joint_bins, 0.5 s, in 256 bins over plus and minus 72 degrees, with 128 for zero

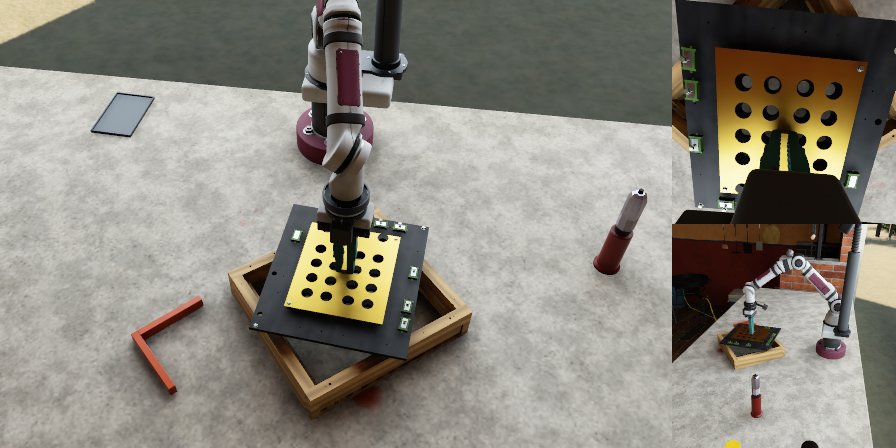R joints -11 39 88 -17 63 -2, 445 83 116, -1 0 -100, -7 -100 0, 7. Camera 1135 170 966, -67 -10 -73, -15 99 0

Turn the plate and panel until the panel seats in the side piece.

129 129 126 131 128 151 0
